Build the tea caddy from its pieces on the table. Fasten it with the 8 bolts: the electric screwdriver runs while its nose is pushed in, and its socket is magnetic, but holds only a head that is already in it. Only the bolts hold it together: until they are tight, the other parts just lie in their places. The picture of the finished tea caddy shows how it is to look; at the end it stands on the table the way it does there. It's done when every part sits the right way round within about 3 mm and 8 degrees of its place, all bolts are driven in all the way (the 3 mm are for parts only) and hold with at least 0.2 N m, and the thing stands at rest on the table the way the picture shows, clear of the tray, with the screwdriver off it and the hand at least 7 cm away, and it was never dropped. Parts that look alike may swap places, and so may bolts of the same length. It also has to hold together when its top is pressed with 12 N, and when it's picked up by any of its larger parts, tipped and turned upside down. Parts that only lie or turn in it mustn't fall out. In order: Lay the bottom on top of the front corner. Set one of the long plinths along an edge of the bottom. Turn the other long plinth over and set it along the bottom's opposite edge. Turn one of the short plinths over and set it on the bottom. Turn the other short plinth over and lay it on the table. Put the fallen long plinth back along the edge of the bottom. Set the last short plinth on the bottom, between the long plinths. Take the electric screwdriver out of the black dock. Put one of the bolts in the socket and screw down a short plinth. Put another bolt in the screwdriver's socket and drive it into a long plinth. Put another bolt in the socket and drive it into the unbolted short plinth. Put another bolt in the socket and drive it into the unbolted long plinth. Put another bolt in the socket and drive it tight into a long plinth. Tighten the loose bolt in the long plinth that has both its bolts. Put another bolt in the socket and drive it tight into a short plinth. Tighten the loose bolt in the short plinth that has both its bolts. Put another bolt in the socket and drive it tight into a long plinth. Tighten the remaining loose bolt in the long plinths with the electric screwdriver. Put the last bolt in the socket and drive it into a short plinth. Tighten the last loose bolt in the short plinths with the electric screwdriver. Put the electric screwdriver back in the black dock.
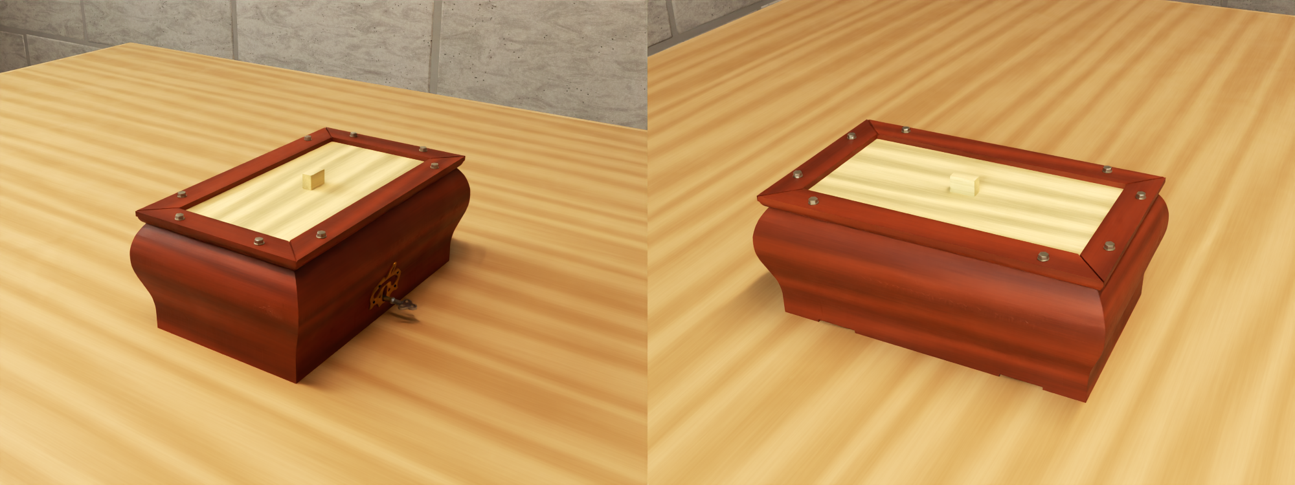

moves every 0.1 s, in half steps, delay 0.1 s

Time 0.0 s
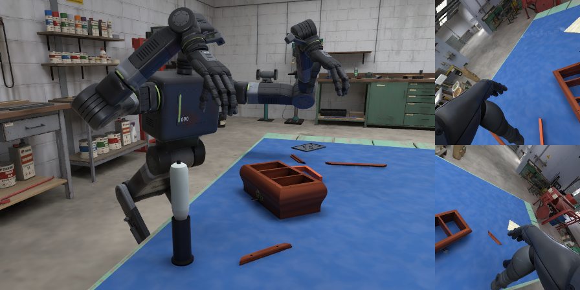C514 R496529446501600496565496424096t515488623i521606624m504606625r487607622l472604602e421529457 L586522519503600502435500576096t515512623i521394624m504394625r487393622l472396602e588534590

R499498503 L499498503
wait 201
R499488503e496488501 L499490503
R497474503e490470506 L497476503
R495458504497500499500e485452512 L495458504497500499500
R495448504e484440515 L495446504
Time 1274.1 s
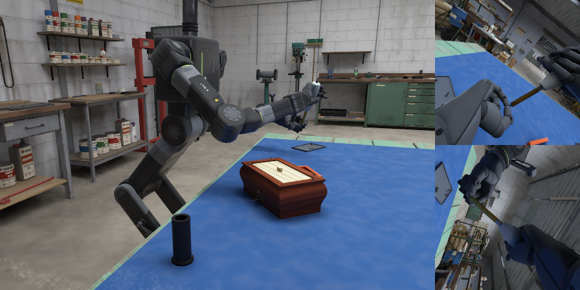C514 R608537580595506532471471591000t518566615i521578626m504542622r488559620l472566608e506548499 L588568598520534408402501479000t517459606i519448607m506456566r490458559l478460553e486573669

L496516506m500500502
Rt502519487 L498516505i500500501m500500502r500500502l500500501
L498514505
L499494498m500500501l500501501
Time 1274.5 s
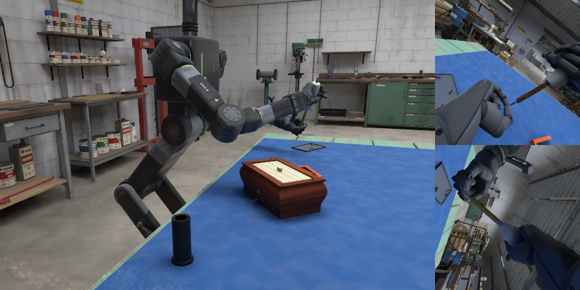C514 R608537580595506532471470591000t518567615i521578626m504542622r488559620l472566608e506548499 L588571599520534408402501479000t517459606i519448607m506456568r490459561l478460555e486572671

Rt502518488 Lm500500501
Li500501499
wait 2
Li500501500
hold
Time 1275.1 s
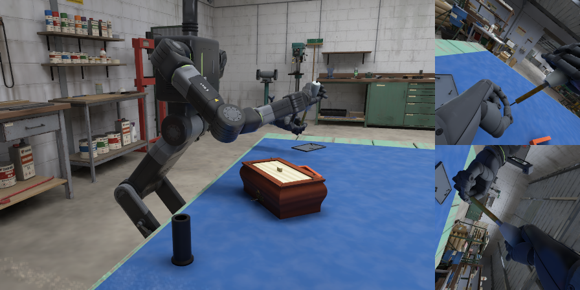C514 R608537580595506532472470591000t518566615i521578626m504542622r488559620l472566608e506548499 L588570599520534408402501479000t517459606i519448607m507456569r490459561l478460555e486573671

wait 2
L497500499
L498502501
hold
L500502500m500500501
hold
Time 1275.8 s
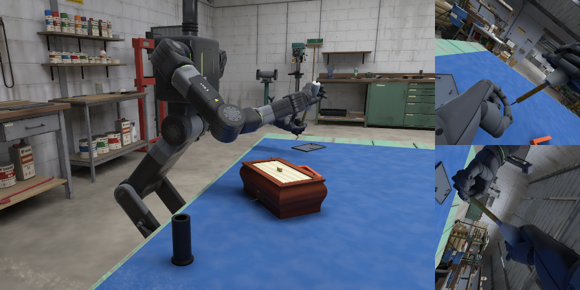C514 R608537580595506532472470591000t518566615i521578626m504542622r488559620l472566608e506548499 L588571599520534408402501479000t517459606i519448607m507456569r490459561l478460555e486573671

hold
hold
hold
hold
hold
hold
hold
hold
hold
hold
Rl501500500
hold
hold
hold
hold
hold
hold
hold
Rl499500500
hold
hold
hold
Rl501500500
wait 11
Rl499500500
hold
hold
hold
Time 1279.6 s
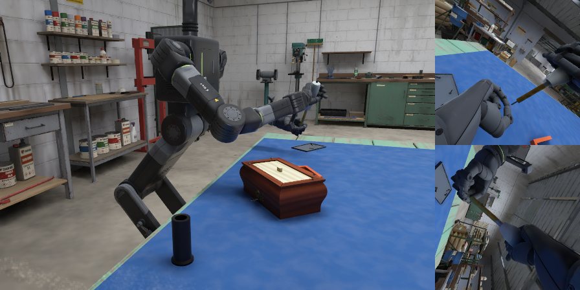C514 R608537580595506532472470591000t518566615i521578626m504542622r488559620l472566608e506548499 L588571599520534408402501479000t517459606i519448607m507456569r490459561l478460555e486573671

Rl501500500
Rt501518488
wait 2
R497496499
R496490495
R493482488
R487472473
R480466458 L500494500502500499500r500500501
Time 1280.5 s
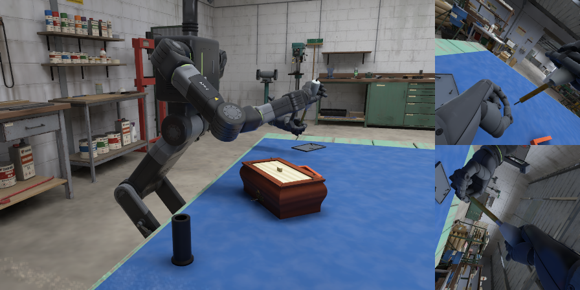C514 R607534578595506532472470591000t518566615i521578626m504542622r488559620l472566608e506546495 L588571599520534408402501479000t517459606i519448607m507456569r490459561l478460555e486573671

R473462440498500501500 L502486506509508501500t500501499i500499500m500500501r500500502l500500502
R468462429498498501500 L505472513520516501500t500504500i499495501m500500502
R467466420 L510458520533528502500t500506500i499493500r500500502
R471468423 L514450525542536503500i499495500m500500502r500500502l500500502
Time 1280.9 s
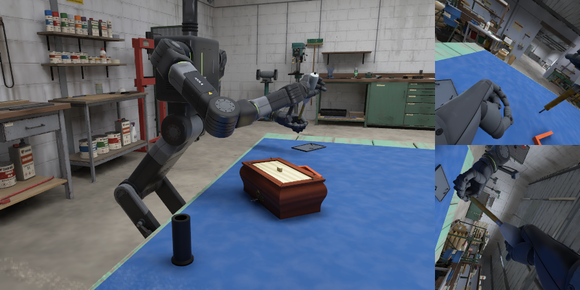C514 R601527564594507532471471591000t518566615i521578626m504542622r488559620l472566608e499541484 L589566601510546412401502489000t517462606i519443608m507456571r490459563l478461557e495570679

R473472429 L514446527546540502500m500500502r500500502
R476474438499500503500 L514446525546542497500m500500502
R484482457 L515446522547540493500r500501501l501500501
R491486471 L515448522544538492500m500500501r500501501
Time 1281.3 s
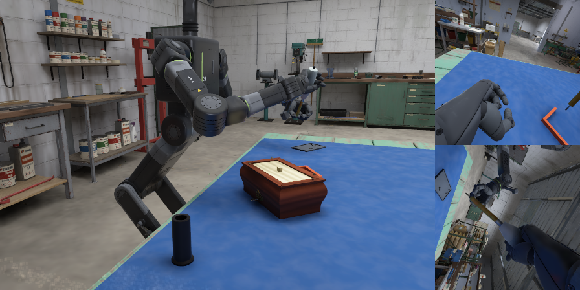C514 R597523552594507532471472591000t518566615i521578626m504542622r488559620l472566608e492537477 L592556606489572431402502518001t517465606i518441608m507456573r490459565l478461559e519554695

R495494487 L512456519536532493500
L505470513524522495500
R497496499 L500484506511512496500
hold
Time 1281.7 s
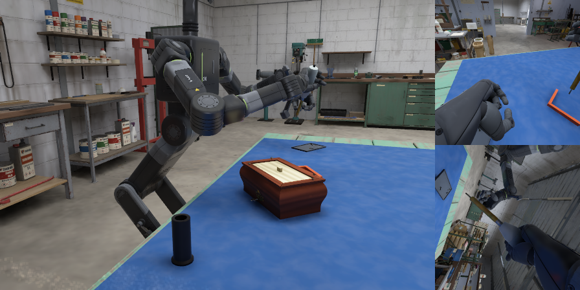C514 R596522551594507532471471591000t518566615i521578626m504542622r488559620l472566608e491537476 L593551609482584448406501535001t517465606i518441608m507456574r490460566l479461559e531544698

hold
L499498498500500500500
hold
hold
hold
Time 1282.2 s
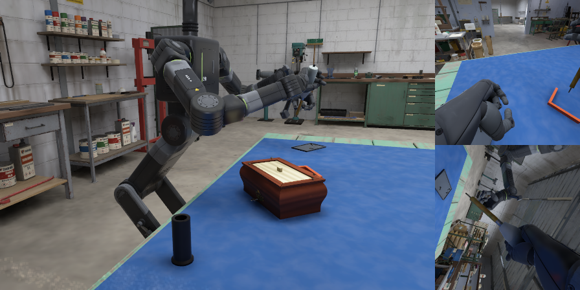C514 R596522550594507532471471591000t518566615i521578626m504542622r488559620l472566608e491537476 L593551609482584449406501535001t517465606i518441608m507456574r490460566l479461559e531544698

L497496499
hold
B500499500
B498491500
L497498499 B495478499
B492464498
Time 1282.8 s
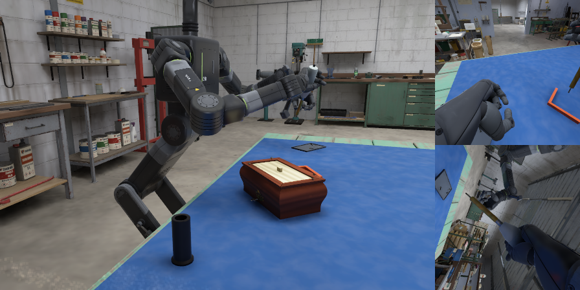C514 R596522550594508532471472591000t518566615i521578626m504542622r488559620l472566608e488537472 L593551608481583448406501535001t517465606i518441608m507456574r490460566l479461559e529544694

B490452498
Rl499500500 B488445498
B488442498
B488444498
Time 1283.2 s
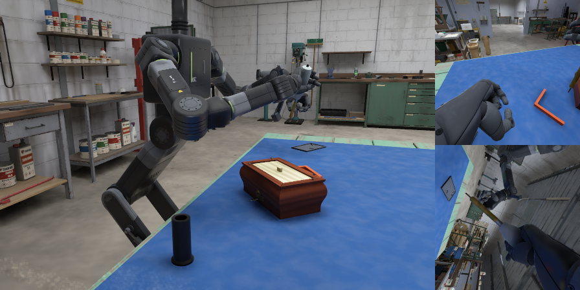C514 R582522528595507531472471592000t518566615i521578626m504542622r488559620l471566608e475538453 L580550587481584449407501536001t517465606i518441608m507456574r490460566l479461559e517544674

B489449498
Rl501499500 B492460498
B495472499
B497487500
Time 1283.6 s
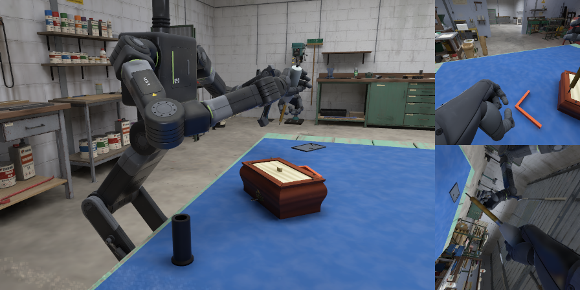C514 R571522510595507531472471592000t518566615i521578626m504542622r488559620l471566608e465537437 L569550569481584449407501536001t517465606i518441608m507456574r490460566l479461559e508544659

hold
hold
hold
hold
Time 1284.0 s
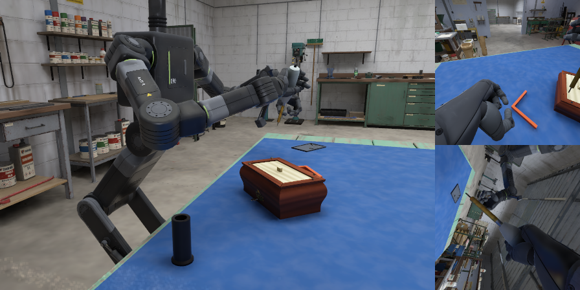C514 R571522511595507531472472592000t518566615i521578626m504542622r488559620l472566608e465537437 L569551569481584448407501536001t517465606i518441608m507456574r490460566l479461559e507544659

hold
hold
hold
hold
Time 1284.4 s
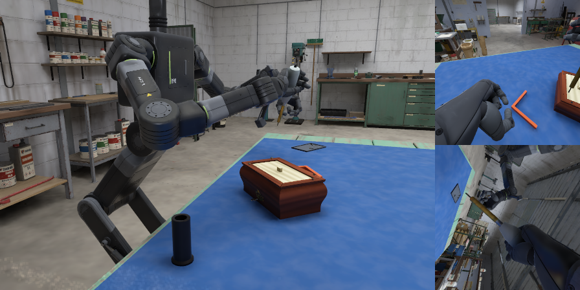C514 R570522510595507531472471592000t518566615i521578626m504542622r488559620l472566608e464537437 L568550568481584449407501536001t517465606i518441608m507456574r490460566l479461559e507544658

hold
hold
hold
hold
hold
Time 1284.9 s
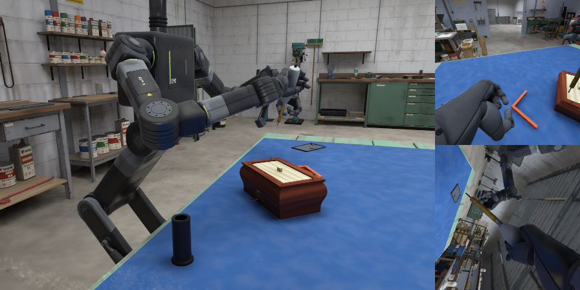C514 R571522510595507531472471592000t518566615i521578626m504542622r488559620l472566608e465537437 L568551568481584449407501536001t517465606i518441608m507456574r490460566l479461559e507544658

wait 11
R497500497496500500500 L498500494
R495508493489502498500 L498506488500502500500
R491518486479502495500 L498514473498506501500
R488530481469504492500 L500524455496508501500
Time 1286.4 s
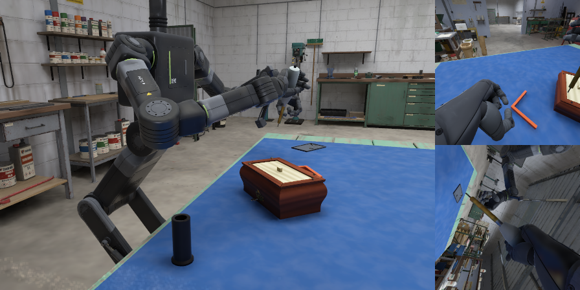C514 R570524509595508530472477593000t518566615i521578626m504542622r488559620l472566608e464535435 L568552567480584449407501537001t517465606i518441608m507456574r490460566l479461559e508546657

R487536477460504492500 L501536435496510501500
R487538477458506490500 L502544420494512502500
R488536479462504491500 L502548411494514502500
R488538481467504491500 L500552406494516502500
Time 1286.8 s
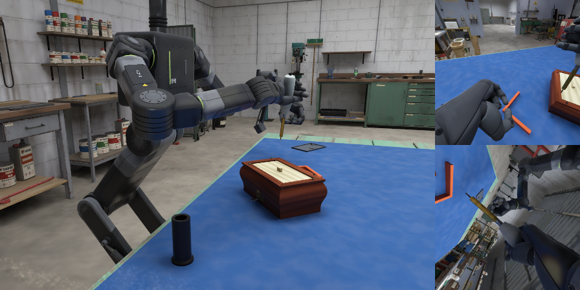C514 R568531505597508524475505597000t518566615i521578626m504542622r488559620l472566608e461527430 L569560553475581448410501544001t517465606i518441608m507456574r490460566l479461559e512553645

R491534486474502495500 L498554406494516502500
R495524491487502499500 L497554407493516503500
R497514497 L496548416494514502500
R497504499 L497540430494510502500
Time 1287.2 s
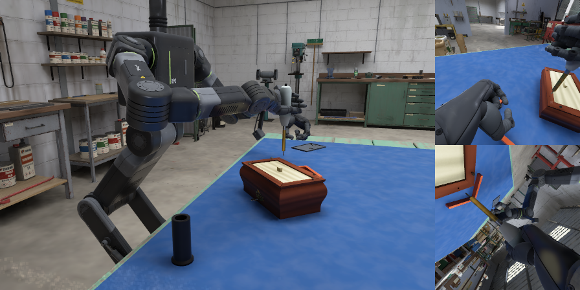C514 R567537503597507522477519595000t518566615i521578626m504542622r488559620l472566608e460525428 L569571534466578448416500555001t517465606i518441608m507456574r490460566l479461559e516559629

L500528449496508501500
L497518465498506501500
L498508479
hold
